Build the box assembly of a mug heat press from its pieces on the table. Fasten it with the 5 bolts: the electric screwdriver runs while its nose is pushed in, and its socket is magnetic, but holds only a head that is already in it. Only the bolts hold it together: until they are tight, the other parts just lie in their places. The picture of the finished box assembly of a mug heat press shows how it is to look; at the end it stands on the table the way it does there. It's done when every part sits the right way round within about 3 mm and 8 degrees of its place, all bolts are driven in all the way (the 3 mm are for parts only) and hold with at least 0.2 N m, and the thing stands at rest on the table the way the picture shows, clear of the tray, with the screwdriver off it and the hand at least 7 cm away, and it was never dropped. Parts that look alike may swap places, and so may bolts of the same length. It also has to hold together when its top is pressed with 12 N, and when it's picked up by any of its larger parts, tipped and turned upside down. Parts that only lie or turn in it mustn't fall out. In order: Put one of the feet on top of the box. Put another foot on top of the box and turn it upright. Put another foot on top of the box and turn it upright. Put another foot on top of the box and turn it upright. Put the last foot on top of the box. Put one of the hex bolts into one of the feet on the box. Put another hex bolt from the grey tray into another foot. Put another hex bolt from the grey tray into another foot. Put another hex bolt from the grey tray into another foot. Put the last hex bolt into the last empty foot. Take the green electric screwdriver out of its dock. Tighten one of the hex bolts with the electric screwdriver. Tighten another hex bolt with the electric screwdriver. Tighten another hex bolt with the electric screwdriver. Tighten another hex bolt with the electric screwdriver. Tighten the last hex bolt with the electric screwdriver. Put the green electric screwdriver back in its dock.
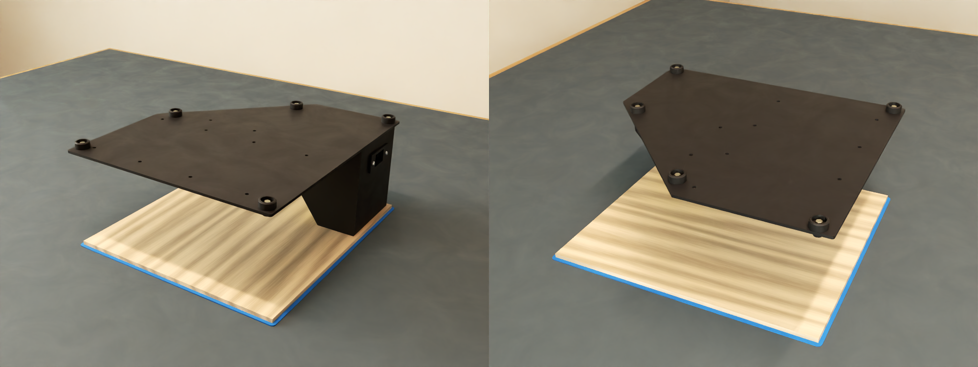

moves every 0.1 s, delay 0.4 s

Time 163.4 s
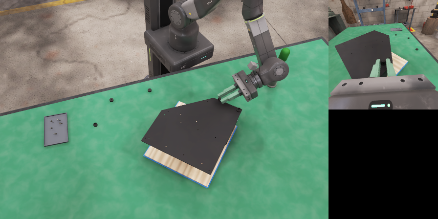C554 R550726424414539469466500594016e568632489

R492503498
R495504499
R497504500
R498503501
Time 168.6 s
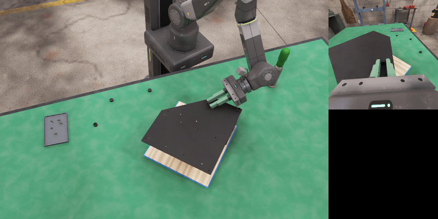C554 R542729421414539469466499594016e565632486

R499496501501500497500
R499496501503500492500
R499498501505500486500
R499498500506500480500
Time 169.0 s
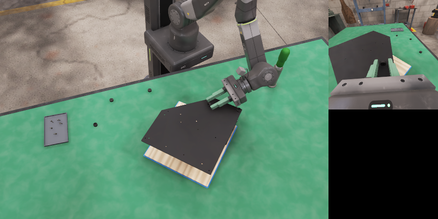C554 R542729421414539469466499594028e565632486

R499498500508500476500
R499498500509500474500
R499499500509500474500
R499499501509500474500
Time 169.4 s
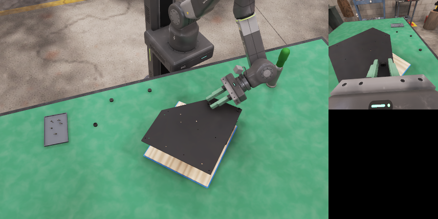C554 R541728421419550471466499594028e561628489

R500498501509500473500
R499498501509500474500
R499498500509500475500
R499499500508500477500
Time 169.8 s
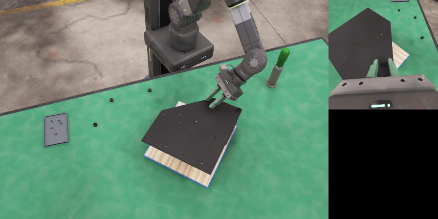C554 R541728421442579480466499594028e550620496

R499500501507500479500
R499500501507500481500
R499500501506500484500
R500501500505500486500
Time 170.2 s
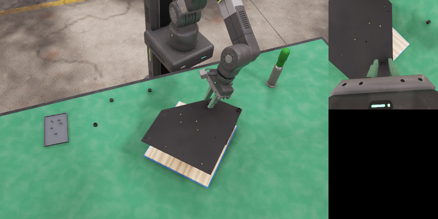C554 R540727421481598493466500594028e538616498

R500501501504500488500
R499501501504500490500
R499500501503500492500
R500501501502500494500
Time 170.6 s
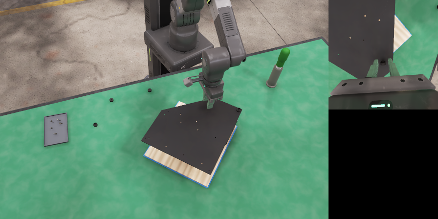C554 R540728421504600502466500594028e533616496

R500502501
R500502501
R500501502
hold
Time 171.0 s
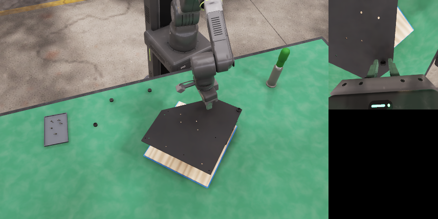C554 R540728421520598508466499594028e530617493

hold
hold
hold
hold
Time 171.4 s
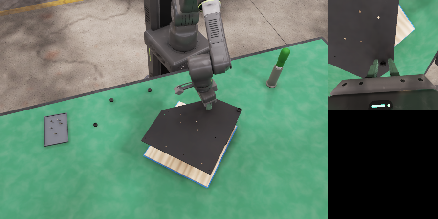C554 R540729421522597509466500594028e529618492

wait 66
R501500501
R502502500
R503503500
R502503501
hold
R500500501
R500499501500500500483
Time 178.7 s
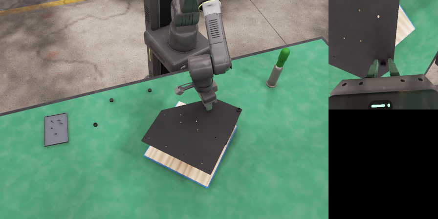C554 R540730421522597508466500594028e530618491

hold
hold
hold
hold
hold
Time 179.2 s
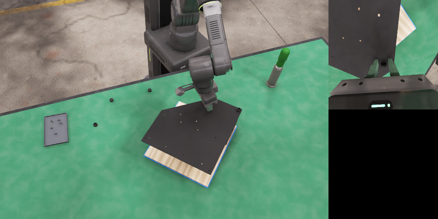C554 R541731421522597509466499594028e530619491

R500500501500500500495
hold
hold
hold
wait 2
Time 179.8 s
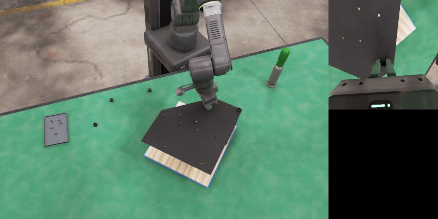C554 R541731421522597509466499594016e530619491

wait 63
R500498501
R500495501499500501500
R500492501498500503500
R499492502497500510500
R499493503495500517500
R499494504492500522500
R498495505490500525500
R498496505490500526500
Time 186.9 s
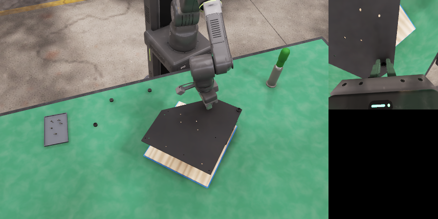C554 R540729420519598507466500594016e531617493

R498496506490500527500
R497497506490500527500
R497498506491500527500
R498499506491500526500
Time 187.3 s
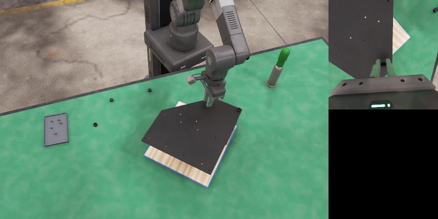C554 R540727422490599497466499594016e536615498

R498499506491500525500
R499499505492499523500
R499501503492499520500
R499502502493500518500
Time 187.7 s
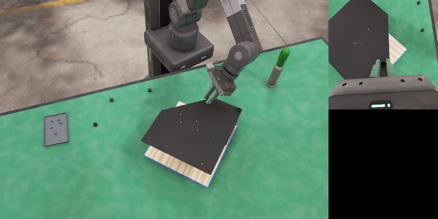C554 R539726424453587484466499594016e544616500

R499502502494500516500
R500501502495500514500
R500502502496500512500
R500504501497500509500
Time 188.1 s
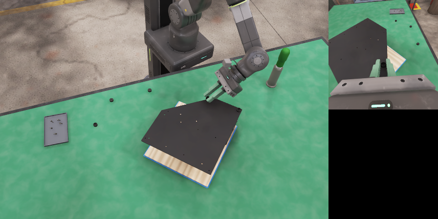C554 R539726425428563473465500594016e554621496

R499506501498500506500
R499505501
R499504501
R499502500
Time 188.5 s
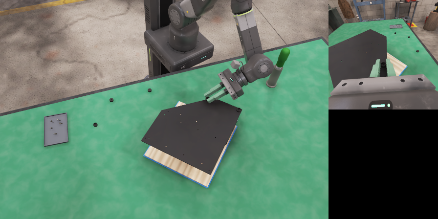C554 R539727426415543468465500594016e563629490

hold
hold
hold
hold
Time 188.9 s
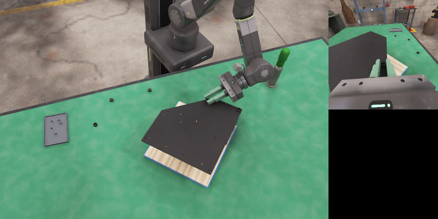C554 R539729426414539468465500594016e564630488

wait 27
R500500501500500500515
R500500501500500500509
hold
hold
R499500501
hold
hold
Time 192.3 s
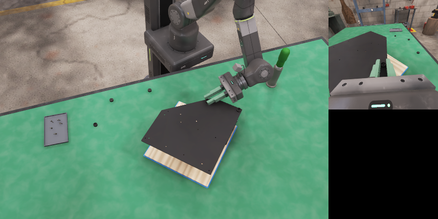C554 R539729426414539468465499594016e565631488

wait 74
R500497501
R500493501
R499486503501501499515
R495479508503503498500
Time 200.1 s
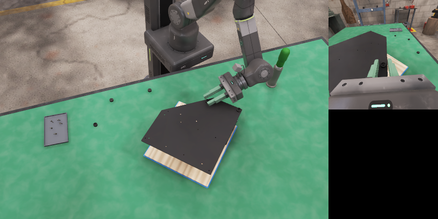C554 R539729426414539468465500594025e565631488

R487479514507506496500
R475490521515512492500
R468503525521516488500
R468511526522518484500
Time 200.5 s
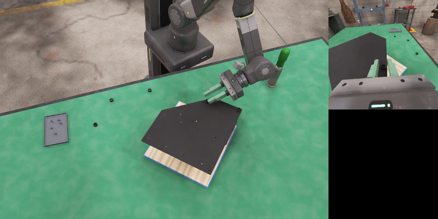C554 R539725426414540469466499594025e563629490

R470515526521518480500
R472516526518517476500
R472517526515516474500
R471517525510515472500
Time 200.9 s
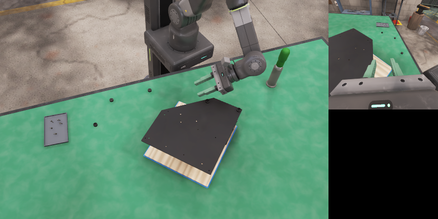C554 R528723435417556497482479596040e554623494

R471518523506515471500
R470518523501515470500
R469519522495514471500
R467519521490514472500
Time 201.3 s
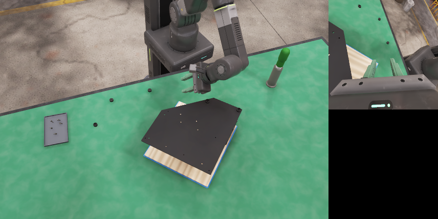C554 R516731446445577531494459591040e542620492

R466518519485514474500
R465519518480514478500
R467519517479513484500
R470518514481511490500
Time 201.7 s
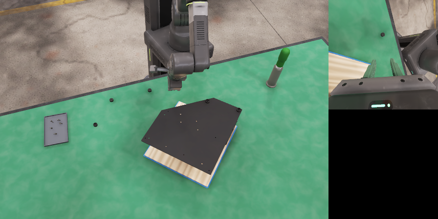C554 R502739456491592537496462592040e524617493

R475517511485509495500
R482517509491505498500
R489516506
R496512502499500500500
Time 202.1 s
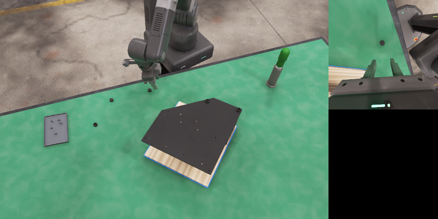C554 R488748463525596509508489599040e507615500

R500508501
hold
hold
hold
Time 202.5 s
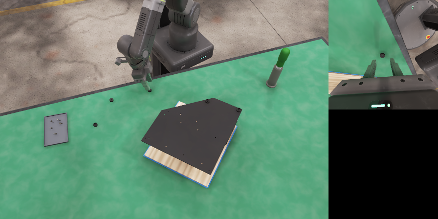C554 R481755466529596497514499599040e498617499

hold
hold
hold
hold
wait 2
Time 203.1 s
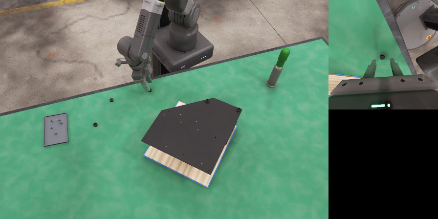C554 R481756466529596496514500599040e497618498

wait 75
R500501500
R500505499
R500508499500500500492
R501510499
R500510500
R500509500
R501506500
R501503500
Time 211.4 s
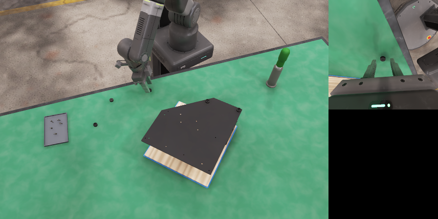C554 R480759465529596496514500599040e495620495

hold
hold
R501500500500500500479
hold
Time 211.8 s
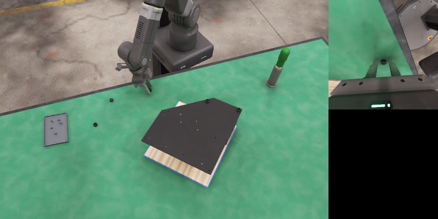C554 R481762465529596496514500599032e494621492

hold
hold
hold
hold
R500499501500500500494
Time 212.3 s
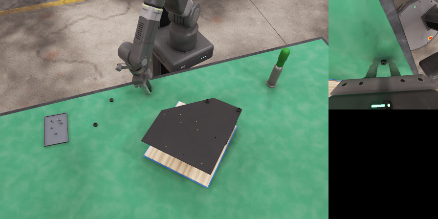C554 R481762465529596496514500599022e494621492

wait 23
R501498501
R501494501
R502487498
R507478492502500500500
R512472486505498501500
R518469479512494502500
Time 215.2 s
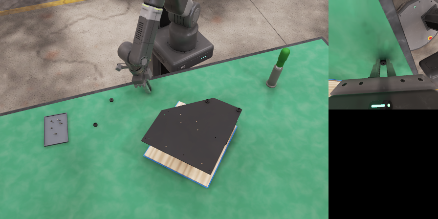C554 R480762465529596496514500599017e494621492

R522470474518492504500
R523472470521492509500
R523473469521492513500
R522473469520493518500
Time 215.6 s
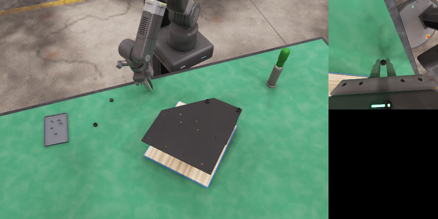C554 R483754462528596500513496599017e499617497

R521473468518494522500
R520473467515495526500
R519474466511495530500
R518474465506496533500
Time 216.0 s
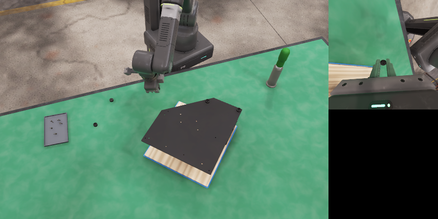C554 R492741450514594530504469595017e511619490

R518473465502496534500
R517473465497496534500
R517476465493496534500
R517481466489496533500
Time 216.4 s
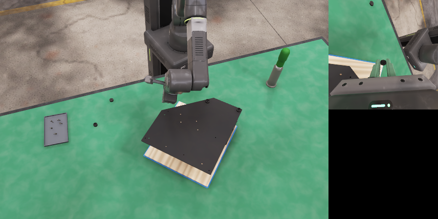C554 R501730435477584549512452587017e525625479

R517489467487496531500
R515502471487497526500
R511515478489497520500
R505522488492498512500
